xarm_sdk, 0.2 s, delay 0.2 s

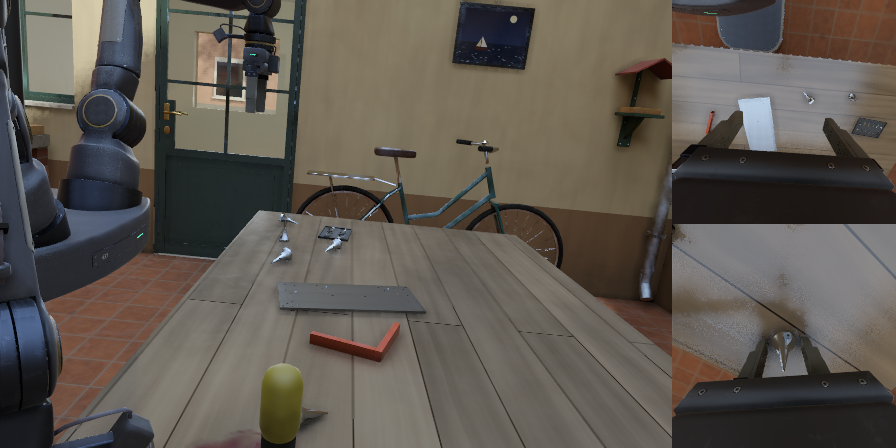R 353 -600 20, 0 0 -100, 64 -77 0, 46. L 352 272 394, -1 0 -100, 0 100 0, 110. Base. Camera 563 -873 415, -1 97 -23, 100 3 9
right.set_servo_cartesian([353.0, -600.2, 20.0, -179.9, 0.2, 39.9])
right.set_gripper_position(355)
left.set_servo_cartesian([351.7, 272.0, 394.3, 180.0, -0.4, -179.8])
left.set_gripper_position(850)
base.move(0.0, 0.0, 0.0)

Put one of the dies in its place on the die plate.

right.set_servo_cartesian([353.3, -599.7, 15.6, -180.0, 0.2, 39.9])
right.set_gripper_position(46)
left.set_servo_cartesian([351.7, 272.1, 394.3, 180.1, -0.4, -179.8])
